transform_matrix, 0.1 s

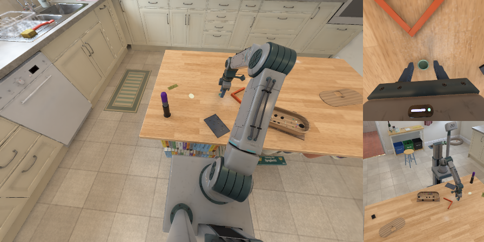R 649 -80 32, -2 0 -100, -100 7 2, 52. Base. Head 5 58. Camera -8 156 667, 53 5 -85, 9 -100 0
matrix: -0.074 -0.997 -0.019 0.649 -0.997 0.074 0.000 -0.080 0.002 0.019 -1.000 0.032; gripper: 0.052
base: 0.000 0.000 0.000
head: 0.087 1.014

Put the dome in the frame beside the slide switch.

matrix: -0.065 -0.998 -0.016 0.650 -0.998 0.065 0.000 -0.080 0.001 0.016 -1.000 0.024; gripper: 0.051
head: 0.085 1.013
